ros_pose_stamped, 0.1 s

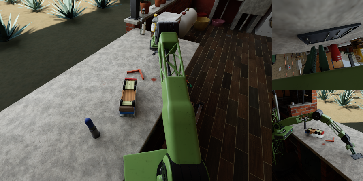R 1215 -282 34, 56 -59 -58, 72 69 0, 10. Base. Head -8 48. Camera 18 184 740, 66 -9 -74, -14 -99 0
pose: {position: {x: 1.2154, y: -0.2824, z: 0.0340}, orientation: {x: 0.350, y: 0.816, z: -0.180, w: 0.423}}
gripper: {position: 0.0100}
base: {forward: 0.0000, left: 0.0000, turn_left: 0.000}
head: {pan: -0.138, tilt: 0.838}

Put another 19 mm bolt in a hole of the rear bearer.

pose: {position: {x: 1.2155, y: -0.2823, z: 0.0264}, orientation: {x: 0.349, y: 0.816, z: -0.180, w: 0.424}}
head: {pan: -0.136, tilt: 0.838}
